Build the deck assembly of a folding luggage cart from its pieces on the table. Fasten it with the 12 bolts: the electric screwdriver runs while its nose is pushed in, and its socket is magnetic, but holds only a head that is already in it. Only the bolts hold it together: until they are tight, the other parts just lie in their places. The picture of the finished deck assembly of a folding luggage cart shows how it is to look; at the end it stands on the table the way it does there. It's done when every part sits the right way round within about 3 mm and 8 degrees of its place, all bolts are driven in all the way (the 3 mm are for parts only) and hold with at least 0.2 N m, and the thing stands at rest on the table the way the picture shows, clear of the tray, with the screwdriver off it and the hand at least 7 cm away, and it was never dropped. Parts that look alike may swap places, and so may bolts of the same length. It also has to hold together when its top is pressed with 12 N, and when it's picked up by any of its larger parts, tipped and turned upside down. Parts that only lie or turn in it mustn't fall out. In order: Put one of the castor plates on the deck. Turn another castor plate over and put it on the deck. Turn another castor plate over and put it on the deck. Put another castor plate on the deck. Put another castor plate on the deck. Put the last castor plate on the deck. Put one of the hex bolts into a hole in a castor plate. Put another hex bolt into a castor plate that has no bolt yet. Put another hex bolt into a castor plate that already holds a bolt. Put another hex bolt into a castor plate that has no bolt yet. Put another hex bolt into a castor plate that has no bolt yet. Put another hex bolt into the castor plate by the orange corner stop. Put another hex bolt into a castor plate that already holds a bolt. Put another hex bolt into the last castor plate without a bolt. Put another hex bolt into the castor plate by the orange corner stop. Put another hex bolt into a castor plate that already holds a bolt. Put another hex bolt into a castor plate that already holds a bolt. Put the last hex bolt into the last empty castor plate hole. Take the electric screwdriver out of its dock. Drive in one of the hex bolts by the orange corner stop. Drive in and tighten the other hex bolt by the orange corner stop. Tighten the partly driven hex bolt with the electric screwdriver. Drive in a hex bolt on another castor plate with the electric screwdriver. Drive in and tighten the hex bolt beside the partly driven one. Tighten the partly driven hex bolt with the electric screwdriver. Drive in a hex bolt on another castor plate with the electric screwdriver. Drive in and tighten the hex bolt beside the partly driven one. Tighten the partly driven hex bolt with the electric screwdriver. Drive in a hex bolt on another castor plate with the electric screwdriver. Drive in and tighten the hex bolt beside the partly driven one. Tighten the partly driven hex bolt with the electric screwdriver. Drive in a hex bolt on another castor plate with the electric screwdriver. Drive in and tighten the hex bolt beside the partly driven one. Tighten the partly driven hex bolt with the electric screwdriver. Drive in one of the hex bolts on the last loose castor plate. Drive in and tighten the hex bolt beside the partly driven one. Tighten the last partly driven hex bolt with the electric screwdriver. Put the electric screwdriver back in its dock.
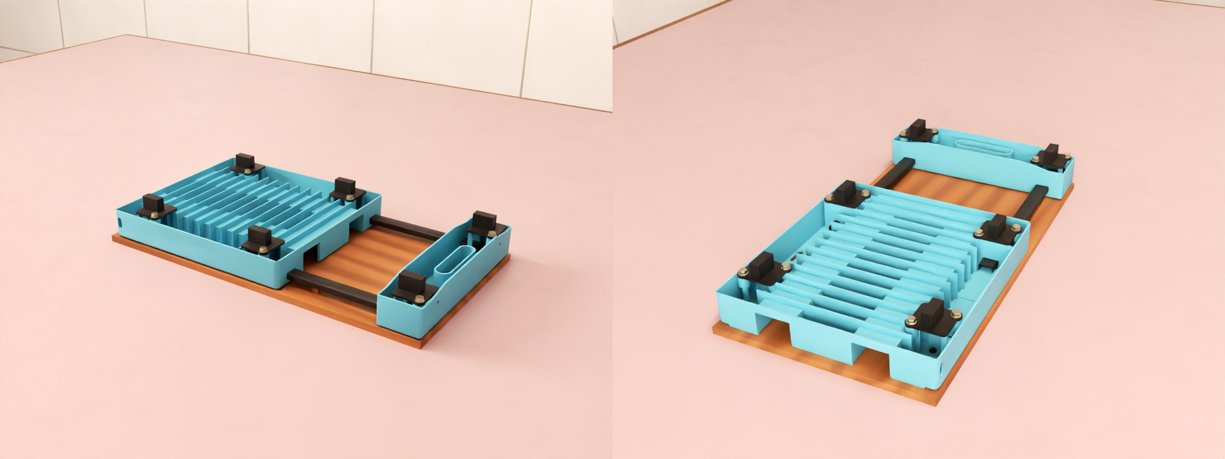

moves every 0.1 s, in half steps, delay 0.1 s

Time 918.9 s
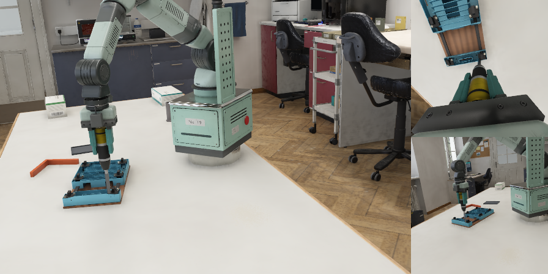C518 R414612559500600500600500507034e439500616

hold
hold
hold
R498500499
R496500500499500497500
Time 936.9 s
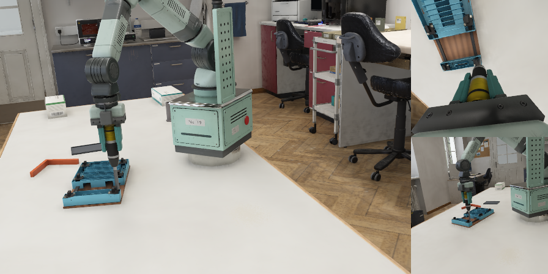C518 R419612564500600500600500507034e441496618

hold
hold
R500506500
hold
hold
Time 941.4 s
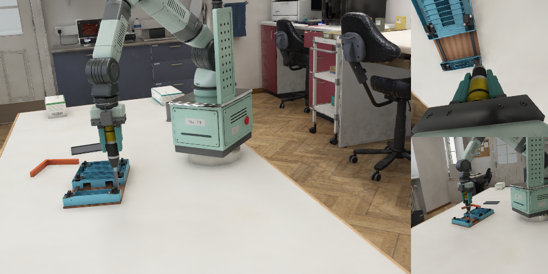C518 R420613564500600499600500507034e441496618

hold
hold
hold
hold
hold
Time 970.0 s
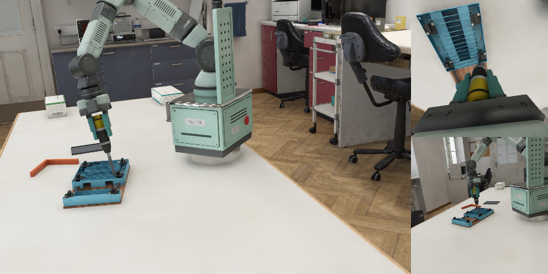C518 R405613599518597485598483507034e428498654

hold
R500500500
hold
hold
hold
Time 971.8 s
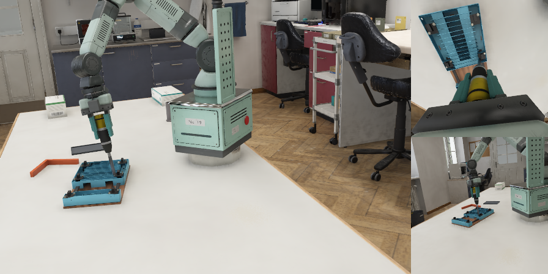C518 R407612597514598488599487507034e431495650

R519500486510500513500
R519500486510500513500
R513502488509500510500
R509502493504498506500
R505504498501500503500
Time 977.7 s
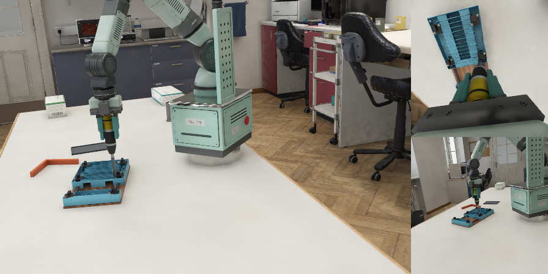C518 R412612594500600499600500506034e439489636

hold
hold
hold
hold
hold
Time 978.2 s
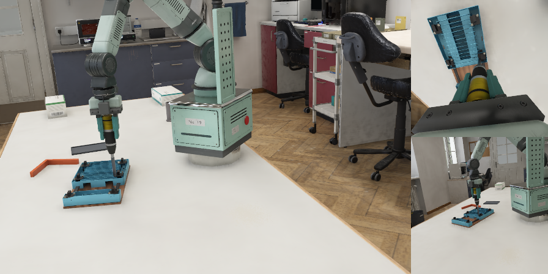C518 R412612594500600499600500506034e439489636

hold
hold
hold
hold
hold
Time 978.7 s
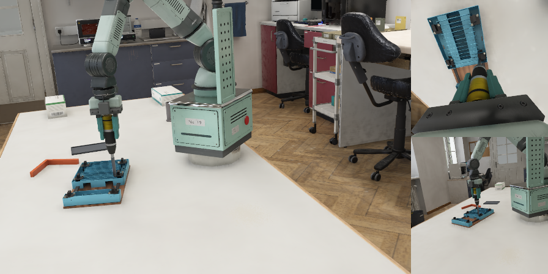C518 R412612594500600499600500506034e439489636

hold
hold
hold
hold
hold
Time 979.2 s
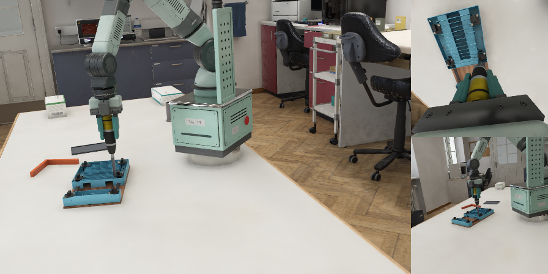C518 R412612594500600499600500506034e439489636

hold
hold
hold
hold
R503500499502500501500
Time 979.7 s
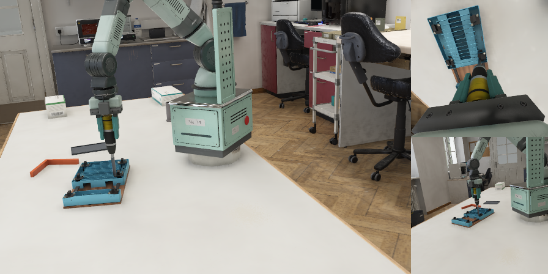C518 R412612594500600499600500506034e439489636

R506500496503500503500
R512502492505500509500
R518502488508500512500
R520502487512500513500
R520504487512500513500
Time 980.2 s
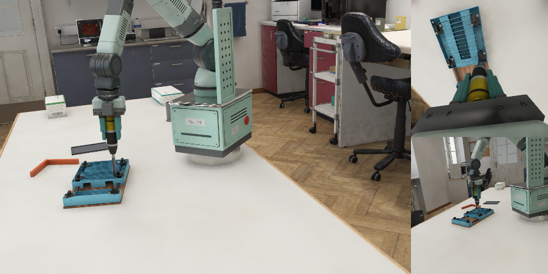C518 R414612592493600504600507506034e444488630

R520504487509500515500
R520506487510500513500
R519506486512500513500
R519506486512500513500
R518508488510500513500
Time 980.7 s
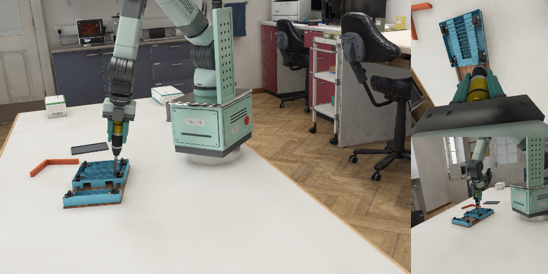C518 R419613589478596515597521508034e454487616

R520508487509500515500
R520508489509500515500
R518508488510500513500
R518506488510500513500
R515500489509500510500
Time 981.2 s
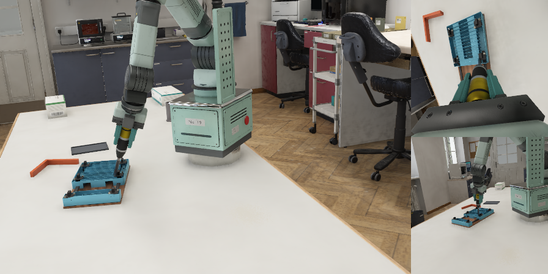C518 R423615586464590525593535511034e463490604

R509490495504500506500
R504480500
R500476506497500497500
R495476513492502488500
R489476517486502481500
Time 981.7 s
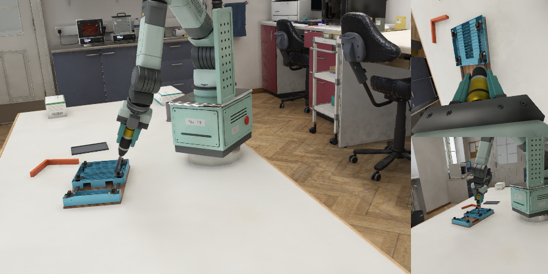C518 R425613585460587528592538512034e466490603

R484482524485502479500
R481486525483500478500
R481488525482500475500
R481490525481500473500
R479492524482500475500
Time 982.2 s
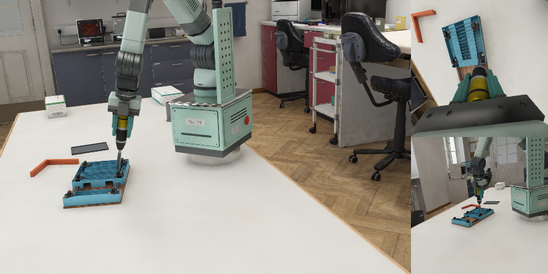C518 R421609591479597514598520507034e457484620

R482496523484498476500
R485498520485498479500
R492500514489498485500
R500500506495498491500
R501500503
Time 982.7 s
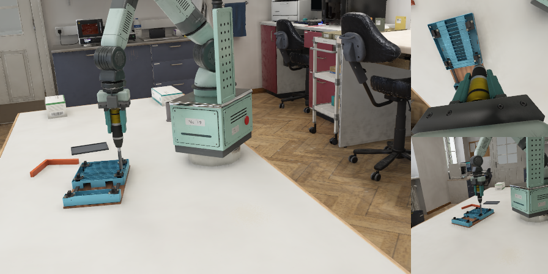C518 R417608596498600500600502506034e446484636

hold
hold
hold
Re488504514
hold
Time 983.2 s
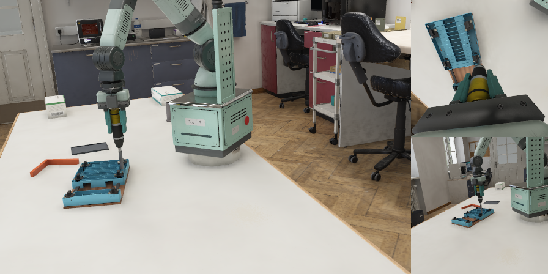C518 R418608596500600499600500507034e446484637

hold
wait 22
R499500502
R498502506
R497504512
R497506514
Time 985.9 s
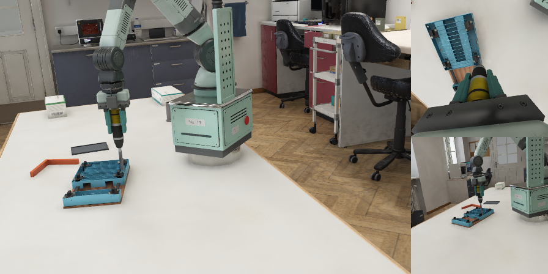C518 R417609597500600499600500507034e444485639

R497506512
R498504506
R500502500
R501502498
R500502500
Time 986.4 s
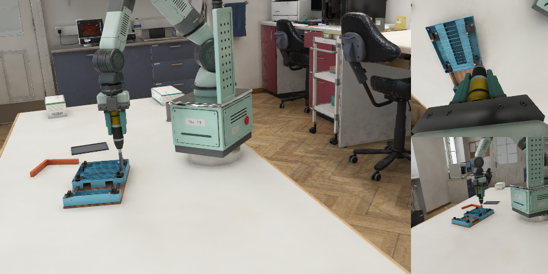C518 R417610599500600499600500507034e443486640

R500502500
hold
R500500500
R500502500
hold
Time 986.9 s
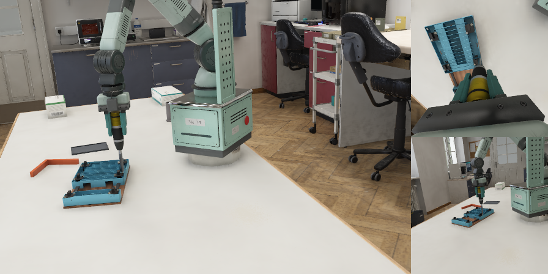C518 R417611599500600499600500507034e443486639

R500502500
hold
hold
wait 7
R499502504496500499500
R496502511491500496500
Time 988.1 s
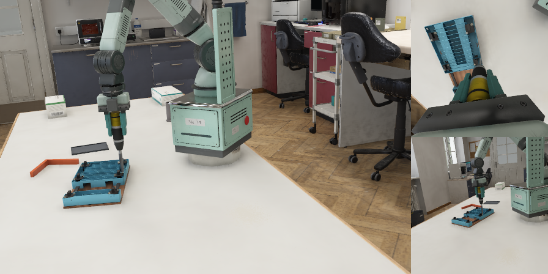C518 R417611599500600499600500507034e442486639

R496502511491500496500
R498504506
R500506500
hold
R502506501
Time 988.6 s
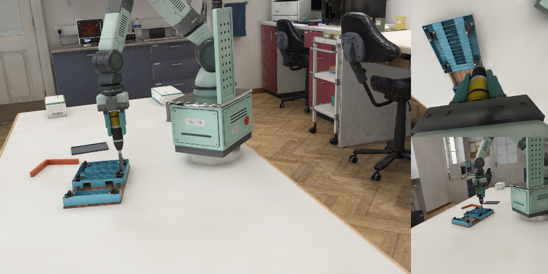C518 R416612600502600494600498507034e441487644

hold
hold
hold
R500502500
hold
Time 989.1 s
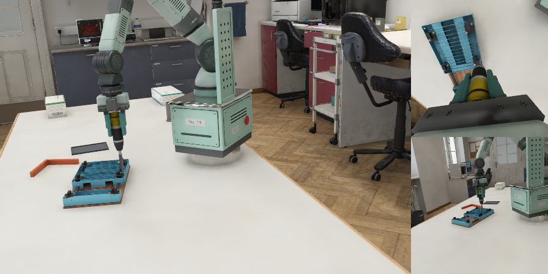C518 R416612601502600494600499507034e441487643

R500500500
R500498500
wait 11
R501498498
R501500496502500501500
R503500493504500501500
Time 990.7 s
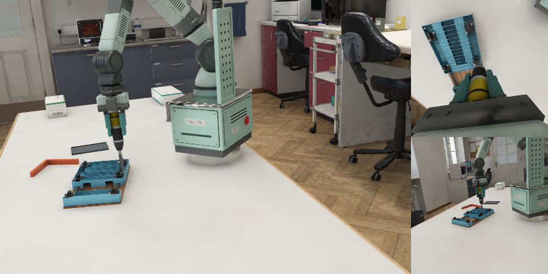C518 R416612600502600495600499507034e441487643

R504502491506500502500
R503502493506500502500
hold
R500504500
R500506500
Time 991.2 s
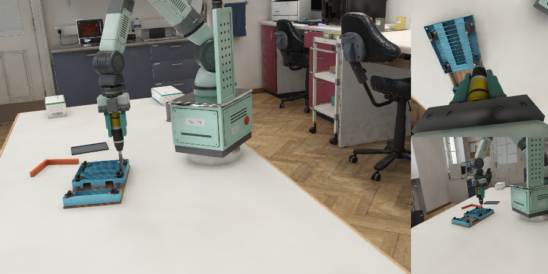C518 R417612599500600499600500507034e442486639

R500506500
R500506500
hold
hold
hold
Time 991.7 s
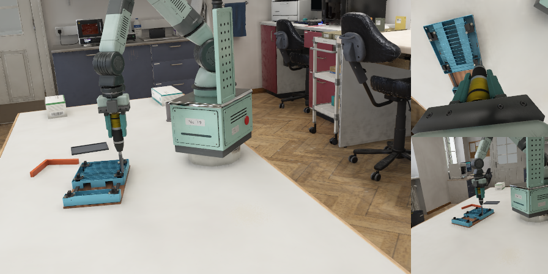C518 R417612599500600499600500507034e442487639

hold
hold
hold
R500506500
hold
